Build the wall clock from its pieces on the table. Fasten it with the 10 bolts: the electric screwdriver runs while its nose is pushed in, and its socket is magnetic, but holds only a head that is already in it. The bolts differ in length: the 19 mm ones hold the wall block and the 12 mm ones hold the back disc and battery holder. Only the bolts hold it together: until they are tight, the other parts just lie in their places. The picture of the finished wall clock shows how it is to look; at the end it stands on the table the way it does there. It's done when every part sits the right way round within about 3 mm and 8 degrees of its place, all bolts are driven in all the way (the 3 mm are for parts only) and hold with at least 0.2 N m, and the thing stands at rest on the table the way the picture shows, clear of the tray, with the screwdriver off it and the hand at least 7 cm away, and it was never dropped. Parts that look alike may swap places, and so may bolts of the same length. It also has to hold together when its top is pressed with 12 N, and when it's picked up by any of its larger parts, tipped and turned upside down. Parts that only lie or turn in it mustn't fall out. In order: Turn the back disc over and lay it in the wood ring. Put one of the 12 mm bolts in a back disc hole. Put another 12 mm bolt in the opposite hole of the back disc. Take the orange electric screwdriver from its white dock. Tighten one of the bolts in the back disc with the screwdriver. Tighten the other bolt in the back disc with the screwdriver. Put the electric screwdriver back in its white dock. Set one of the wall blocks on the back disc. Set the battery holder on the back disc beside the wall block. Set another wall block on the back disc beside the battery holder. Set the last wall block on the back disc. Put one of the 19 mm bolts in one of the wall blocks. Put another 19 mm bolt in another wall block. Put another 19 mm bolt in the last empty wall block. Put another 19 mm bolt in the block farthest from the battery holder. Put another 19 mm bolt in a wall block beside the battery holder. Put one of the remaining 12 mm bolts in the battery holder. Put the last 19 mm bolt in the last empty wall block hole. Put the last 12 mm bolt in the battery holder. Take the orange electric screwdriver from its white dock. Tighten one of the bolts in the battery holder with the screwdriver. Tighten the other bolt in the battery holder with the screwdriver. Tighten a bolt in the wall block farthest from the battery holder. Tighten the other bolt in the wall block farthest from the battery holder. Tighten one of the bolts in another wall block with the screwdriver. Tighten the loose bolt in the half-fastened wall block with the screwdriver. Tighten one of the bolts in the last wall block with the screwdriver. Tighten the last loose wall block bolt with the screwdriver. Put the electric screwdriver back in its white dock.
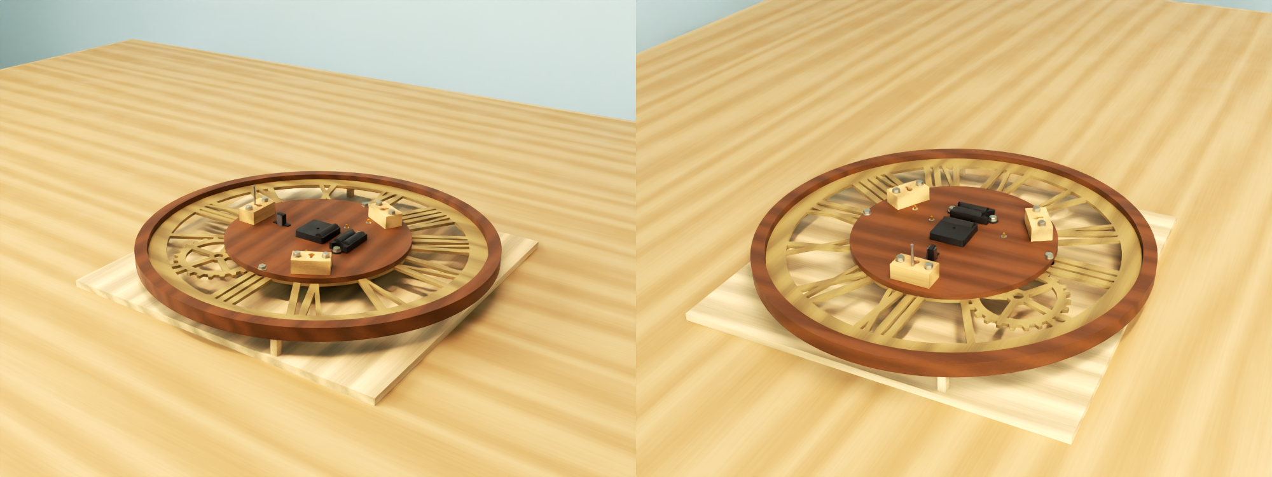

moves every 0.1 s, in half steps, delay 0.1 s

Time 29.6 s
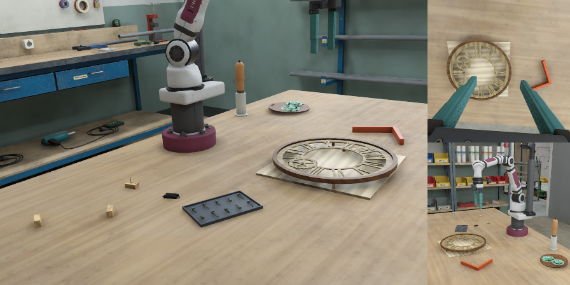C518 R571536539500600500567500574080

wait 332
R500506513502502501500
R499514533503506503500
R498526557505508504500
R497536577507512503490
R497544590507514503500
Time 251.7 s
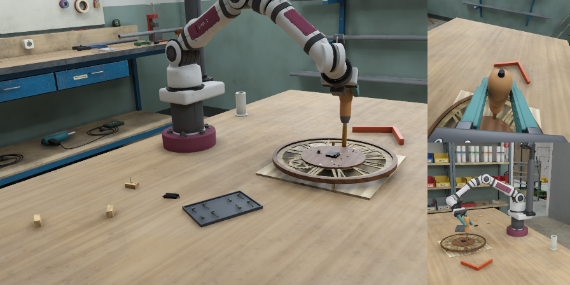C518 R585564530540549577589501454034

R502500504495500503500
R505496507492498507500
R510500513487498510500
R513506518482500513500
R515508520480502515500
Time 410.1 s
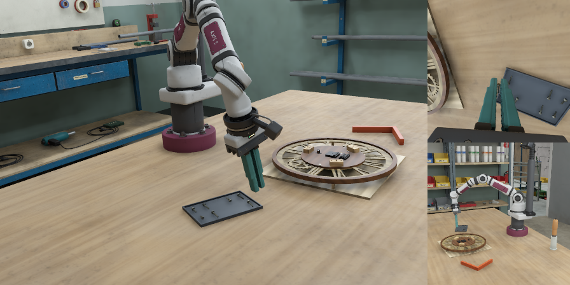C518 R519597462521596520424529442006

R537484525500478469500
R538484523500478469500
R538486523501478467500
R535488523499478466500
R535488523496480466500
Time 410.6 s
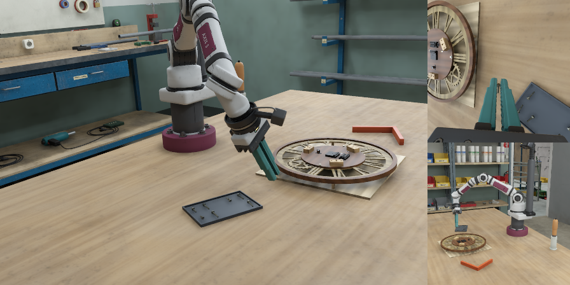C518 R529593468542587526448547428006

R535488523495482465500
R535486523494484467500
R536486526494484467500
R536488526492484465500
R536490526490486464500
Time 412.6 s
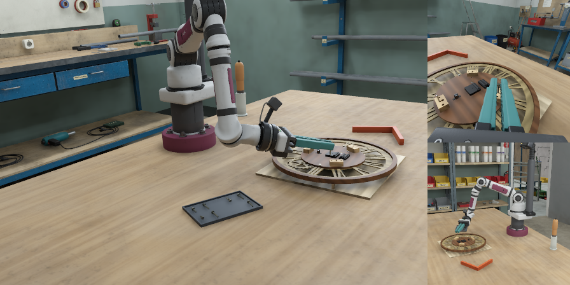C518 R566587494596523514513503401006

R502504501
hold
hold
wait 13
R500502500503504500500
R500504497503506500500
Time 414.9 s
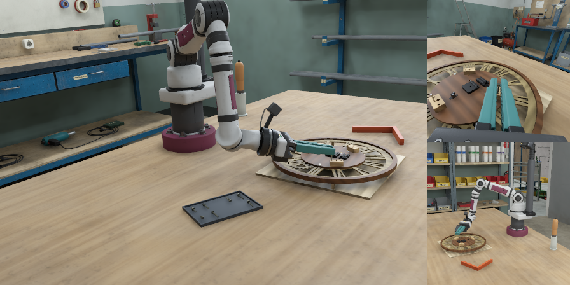C518 R566590494597522509508504400006

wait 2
R500502500
R500506500
R500508500
R500508500
R500508500
R500508500
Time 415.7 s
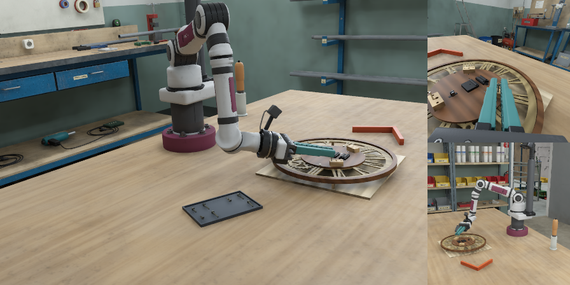C518 R566592494597522509508504400006

R500508500
R500508500
R500506500
hold
hold
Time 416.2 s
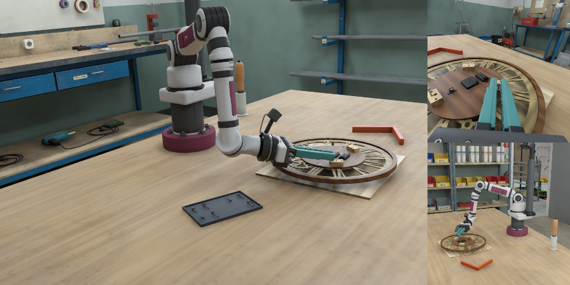C518 R567594494597522509508504400006

hold
hold
R500500500500500500515
R500500500500500500504
hold
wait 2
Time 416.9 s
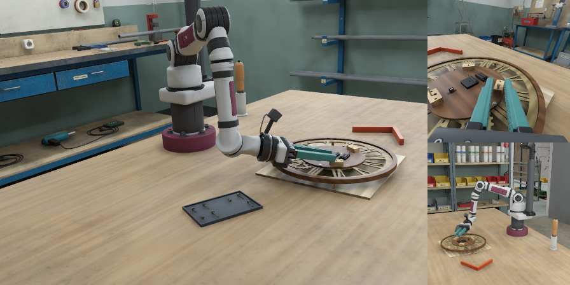C518 R567594494597522509508504400012

hold
hold
hold
hold
hold
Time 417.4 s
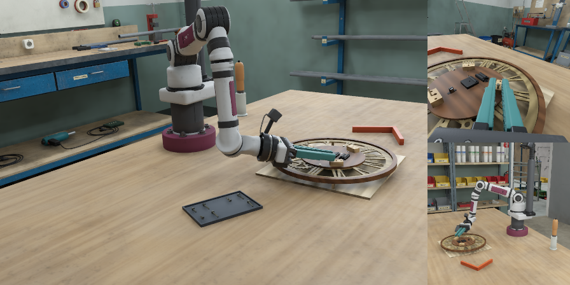C518 R567594494597522509508504400010

hold
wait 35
R498492499
R497474497
R483464492500508503500
R454468481502520507500
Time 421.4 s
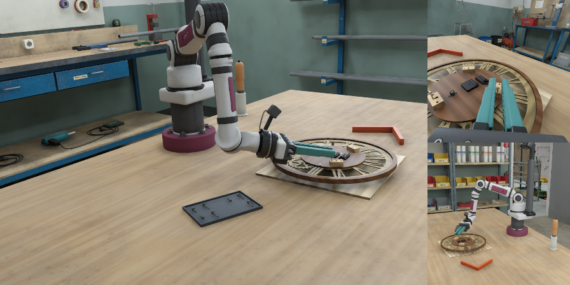C518 R566590493597522508507504400010

R428480468504530508500
R417488459505534509500
R413496458504536511500
R410502458504536511500
R409506457506536512500
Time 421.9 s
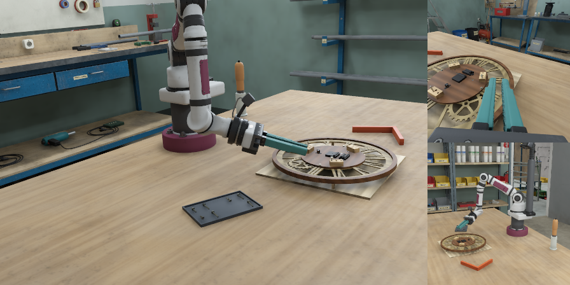C518 R546586485593531481478507403010

R409508457506536512500
R407510459506538512504
R403514461506538512500
R402520462504538514497
R405522462503538513500
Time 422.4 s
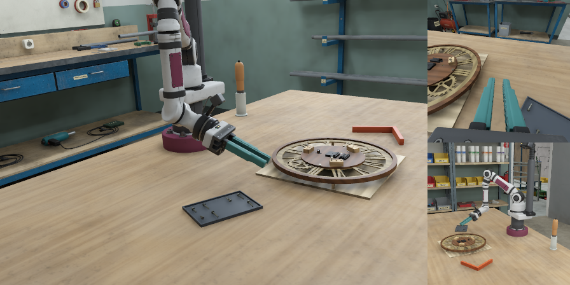C518 R522589474579541455448507415014

R405524462503538513500
R402528462506538512507
R405532462506538512500
R409534463506536512500
R426534471504530511500
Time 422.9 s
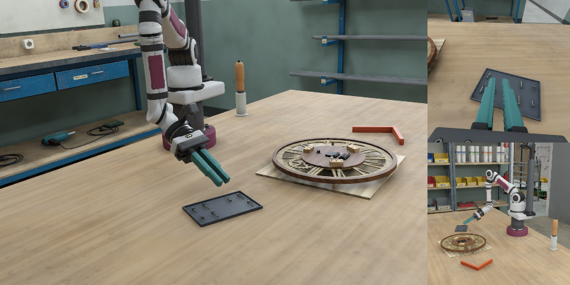C518 R498595465556550434423504437011

R449532480502520507500
R473524489501512506500
R489512494
hold
hold
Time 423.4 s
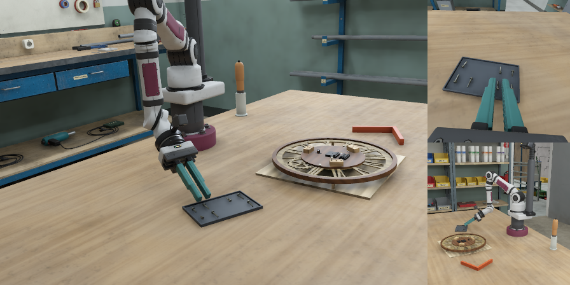C518 R489601461545553428415500447011

hold
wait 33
R500504500
R499506502500498500500
R499508502
R499506502500498500500
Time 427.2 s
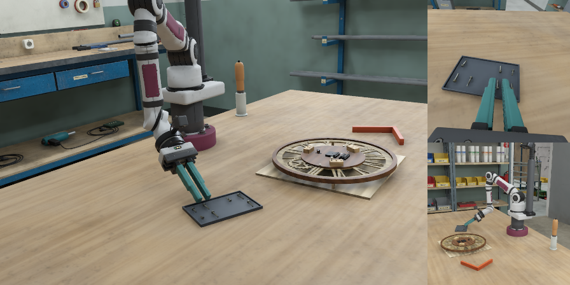C518 R488602461545553429416500446011

R502506501
R502508501
R500508500
R500508500
R500508500
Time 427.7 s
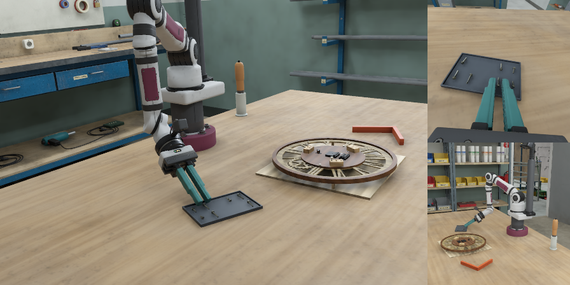C518 R489604461546553429416500446011

R500506500
hold
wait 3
R500504500501500498489
hold
R500504500502500501500
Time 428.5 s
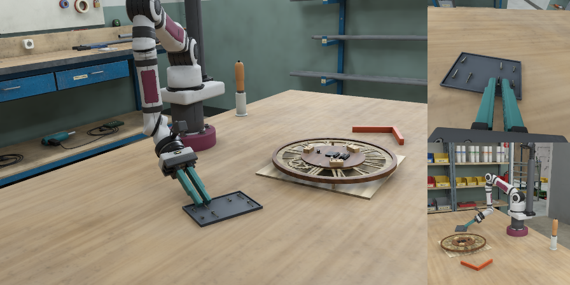C518 R489605461547553429416501446007

hold
hold
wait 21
R502494501
R506478502504500501500
R525466507512502504500
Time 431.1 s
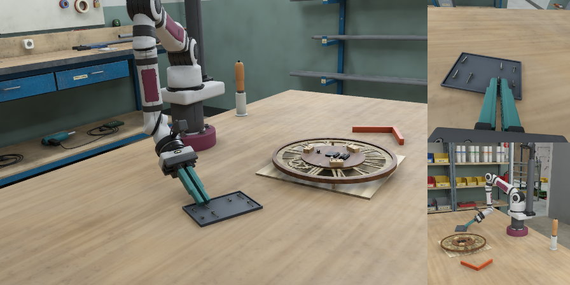C518 R489604461546554429416501446006

R551464516521504509500
R574466523528506513500
R585470532531508515500
R588474538533510514500
R588476540532512511500
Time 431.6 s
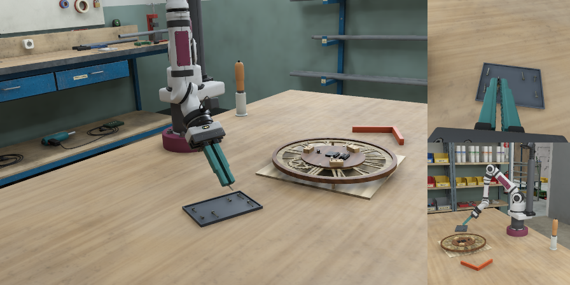C518 R505595467536572441413503451006

R581478540531514507500
R570480541527516504500
R554486536523514500500
R538490526517510501500
R525496520513508500500
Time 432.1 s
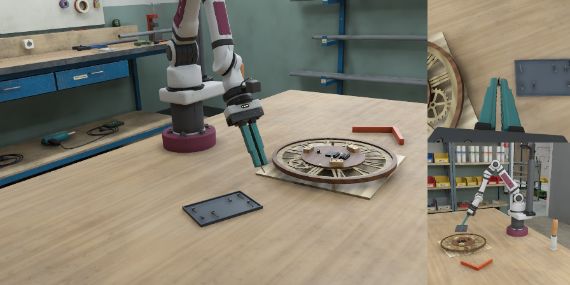C518 R523590477525586456407509465006

R520498516510506500500
R519498515510506500500
R520498516510506500500
R520498516510508500500
R520498516510508500500
